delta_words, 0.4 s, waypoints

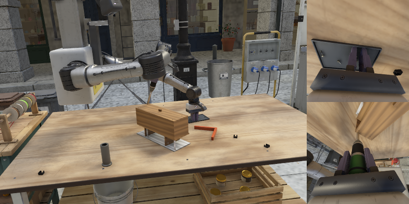R -11 309 1397, -31 93 20, -17 15 -97, 33. L 225 614 1524, 1 100 -2, -96 0 -28, 10. Base. Camera 629, -2 30 95, 100 6 0

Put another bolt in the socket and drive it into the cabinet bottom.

R right 4 up 7 near 3 tipaway 1 tipleft 1 close 33 L down 2 tipaway 0 close 1 B500500500
